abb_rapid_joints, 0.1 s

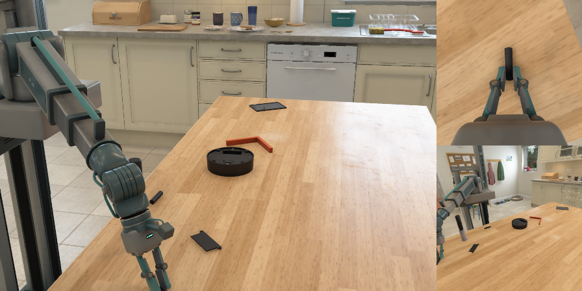R joints 41 73 90 90 8 -51 -18, 591 -444 21, 35 -18 -92, -45 -89 -1, 14. Torso joints 685. Base. Camera 945 -1278 674, -24 90 -36, 97 25 -2
MoveAbsJ [41.3,73.3,89.8,89.8,7.6,-50.9,-17.8], vmax, fine, tool0;
g_MoveTo 14.2;
Set_torso [685.0];
Set_base [0.0,0.0,0.0];

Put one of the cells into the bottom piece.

MoveAbsJ [41.3,73.6,89.3,89.3,7.6,-51.2,-17.8], vmax, fine, tool0;
g_MoveTo 10.0;
Set_base [0.0,0.2,0.0];
